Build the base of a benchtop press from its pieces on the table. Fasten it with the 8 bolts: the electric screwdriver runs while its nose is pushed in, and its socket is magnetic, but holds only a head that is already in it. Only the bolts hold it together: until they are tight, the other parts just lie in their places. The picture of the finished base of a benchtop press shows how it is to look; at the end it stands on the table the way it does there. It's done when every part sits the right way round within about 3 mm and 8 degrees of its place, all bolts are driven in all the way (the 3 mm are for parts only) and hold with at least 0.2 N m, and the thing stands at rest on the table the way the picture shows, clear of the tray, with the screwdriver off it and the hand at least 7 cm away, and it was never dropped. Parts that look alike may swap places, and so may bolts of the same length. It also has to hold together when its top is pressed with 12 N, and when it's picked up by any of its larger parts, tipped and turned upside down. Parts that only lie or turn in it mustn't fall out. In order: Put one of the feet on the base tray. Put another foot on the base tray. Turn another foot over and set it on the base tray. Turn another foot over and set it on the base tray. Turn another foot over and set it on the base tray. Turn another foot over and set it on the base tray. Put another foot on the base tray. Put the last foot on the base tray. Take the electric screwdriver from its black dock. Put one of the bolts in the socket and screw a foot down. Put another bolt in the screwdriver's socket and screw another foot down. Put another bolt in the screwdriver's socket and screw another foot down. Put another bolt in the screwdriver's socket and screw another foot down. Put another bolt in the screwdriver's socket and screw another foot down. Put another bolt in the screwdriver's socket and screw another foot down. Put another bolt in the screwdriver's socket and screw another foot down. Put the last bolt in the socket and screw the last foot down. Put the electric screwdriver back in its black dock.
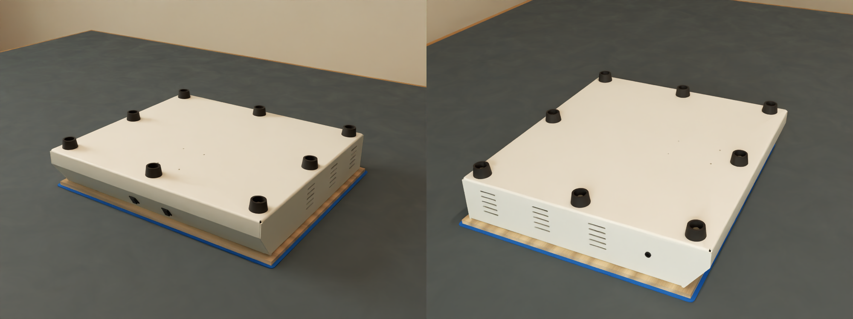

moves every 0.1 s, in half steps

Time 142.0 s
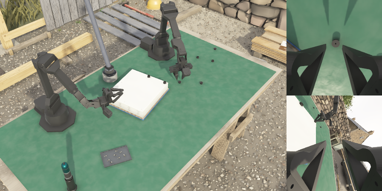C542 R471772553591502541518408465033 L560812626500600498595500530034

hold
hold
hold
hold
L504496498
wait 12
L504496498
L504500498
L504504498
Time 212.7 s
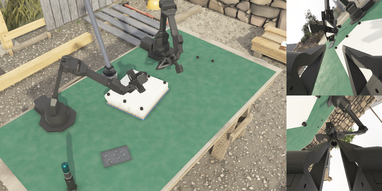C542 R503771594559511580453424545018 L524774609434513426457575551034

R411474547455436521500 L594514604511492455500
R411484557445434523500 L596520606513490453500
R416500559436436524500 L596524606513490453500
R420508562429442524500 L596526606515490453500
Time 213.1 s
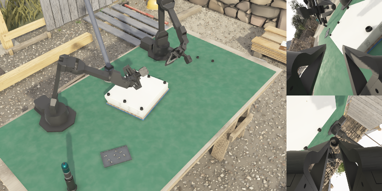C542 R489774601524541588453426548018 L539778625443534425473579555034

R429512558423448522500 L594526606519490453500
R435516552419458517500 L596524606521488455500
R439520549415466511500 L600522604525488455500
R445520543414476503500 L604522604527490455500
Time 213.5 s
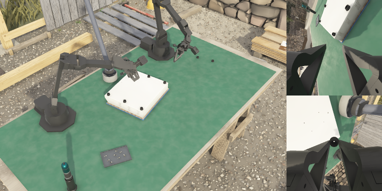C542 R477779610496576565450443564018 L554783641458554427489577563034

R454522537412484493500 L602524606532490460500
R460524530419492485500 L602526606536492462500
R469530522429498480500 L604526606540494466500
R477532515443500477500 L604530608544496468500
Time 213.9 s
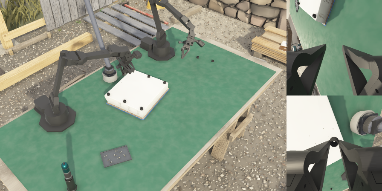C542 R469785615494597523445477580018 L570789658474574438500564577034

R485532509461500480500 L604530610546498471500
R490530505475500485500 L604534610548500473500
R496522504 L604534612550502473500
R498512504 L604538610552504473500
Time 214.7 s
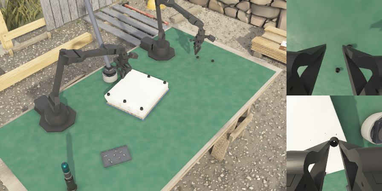C542 R467792616503600504444498583018 L597804692495599486516514598034

L547546555525510485500
L530538536517508489500
L517530523
L509520513
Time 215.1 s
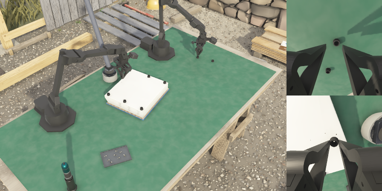C542 R467792616503600504444498583018 L603811698501600498522502598034

hold
L504502504500500498500
hold
hold
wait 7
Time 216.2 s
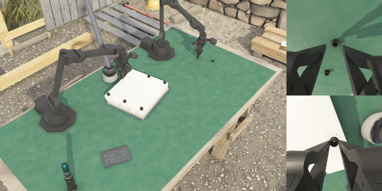C542 R467792616502600504444498583018 L603812699502600499522501598034

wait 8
R502490508 L504500502
R503492510 L504504502
R499500510 L504514502
R496508508502500496500 L504520502
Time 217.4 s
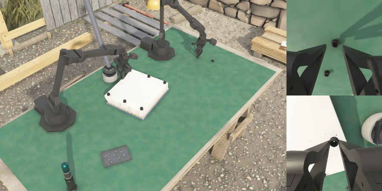C542 R467793616502600504444498583018 L603814699502600499522501598034

R493520510 L504524504
R490530507 L504522504
R492528508 L504518504
R492524508 L504512504500500498478
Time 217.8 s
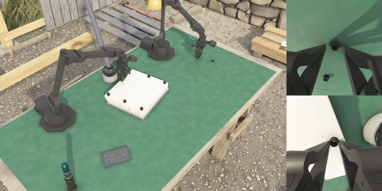C542 R466799617503600504445498583018 L603817699502600499522501598034

R494516508
R496510508
R498504508
R498500506502500498516
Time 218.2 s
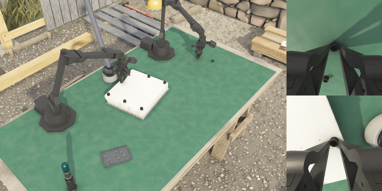C542 R465802617503600504444498583018 L603818699502600499522501597018

hold
hold
L504498502500500500490
R506494496
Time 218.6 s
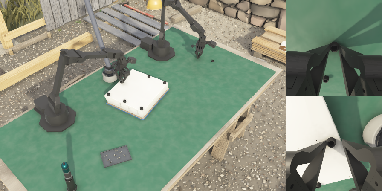C542 R464802618503600504444498583034 L603818699502600499522501597018

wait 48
L504498502
hold
hold
R506490498
hold
hold
hold
hold
hold
hold
R508480500502502496500 L506492500500500498500
R510460505504502492500 L510480497498500494500
R510446501506504492500 L506466492498502494500
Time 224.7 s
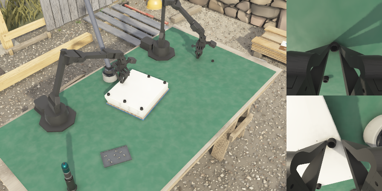C542 R464803618502600504444498583034 L603818699502600499522501597018

R505436488508508496500 L497454488498504494500
R496428470512516501500 L477444479498510494500
R487430447516528505500 L456438465498520496500
R474440422519542511500 L431438454500530496500
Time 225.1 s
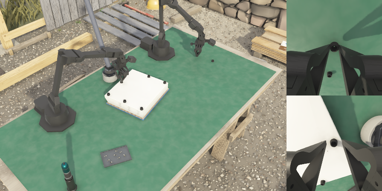C542 R463797614500600507449494586034 L600812697502600498526501597018

R461450404523552515500 L407440443500540498500
R452458389527562518500 L390446434498552496500
R445464381529570518500 L378452431498560496500
R443472377529578518500 L372458431498568496500
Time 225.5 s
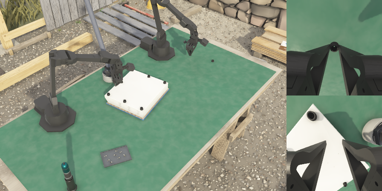C542 R455793598493598519479479596034 L584804688503600498549501587018

R443478377529582518500 L368462430498576498500
R445482377531586518526 L370462430496580498500
R449484381531590516500 L372460429494584496500
R451486385529592512500 L372460427494586496500
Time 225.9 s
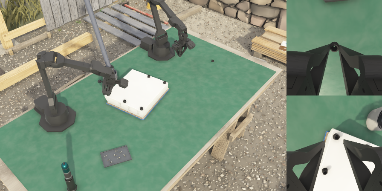C542 R446792578494593537526466590043 L563798677502600496580501560018

R452488389529592510500 L370464428498586498500
R456490395528592506500 L368464428498586500500
R458490397528594504500 L368464428498582500500
R462492402526594501500 L366466428498576500500
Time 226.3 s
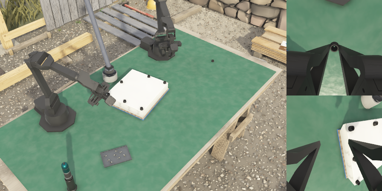C542 R438792560511586549568457560060 L542794667500600496599500517018

R461492404526594499500 L364468428498572500500
R463494408524594495500 L364468428498566500500
R463494410524594493500 L362470426498558500500
R465494410523596491500 L362472426498552500500
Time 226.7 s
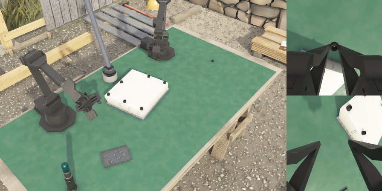C542 R432791545536579549587452513060 L521791657499600497598500480018

R465494408523596491500 L360476426496548500500
R465494408521596489500 L360478428496542502500
R465494406521594487500 L360482430496538502500
R463494404519594485500 L367488436496534502500
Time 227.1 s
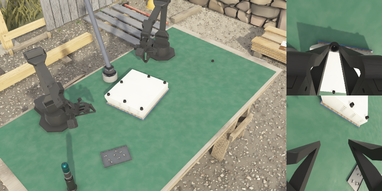C542 R426791530561572532578451462060 L500789646499600498591500457018

R462496400521594483500 L379500445496528502500
R458496393523594483500 L400512460496522502500
R454498389525594481500 L429524478498514502500
R451498381527592480500 L457528489498508502500
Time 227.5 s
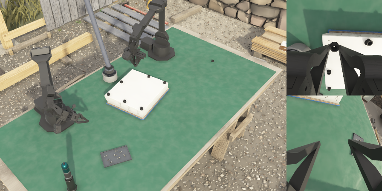C542 R419791514576564505545453424060 L484792640499600498584500446018

R445496371527588478500 L476520495
R442494362530584474500 L486510497
R438492358528580472500
R438490352526574471500 L494500502
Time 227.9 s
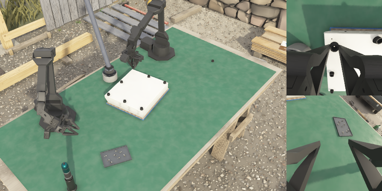C542 R410792495580556479499465406060 L482796640499600498583500445018

R438492352524566471500
R438492352522560469500
R440492352520554469500
R442492354516550469500
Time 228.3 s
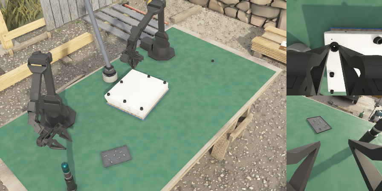C542 R401792474578548460463483409060 L482796640499600498583500445018

R446492357512546469500
R456492363510540471500
R469490374505532474500
R486488393503522480500
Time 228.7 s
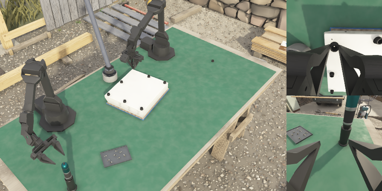C542 R394793454574540446442498418060 L482796640499600498583500445018

R503486414499514486500
R516486437499508490500
R518486457
R516486471
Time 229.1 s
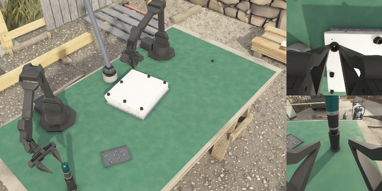C542 R395793444573537442437503422060 L482796640499600498583500445018

hold
hold
hold
hold
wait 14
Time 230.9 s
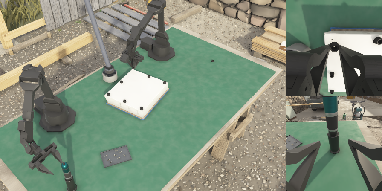C542 R396793442573536442437503422060 L482796640499600498583500445018

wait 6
L494496500
L494500502
L494506504
L492514506
L492520508
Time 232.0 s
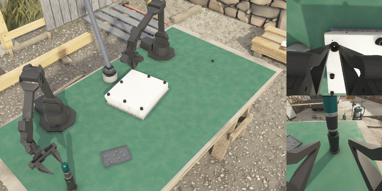C542 R396793442573536442437503422060 L482798640499600498583500445018

L491524510
L491524510
L494520508
L494514506
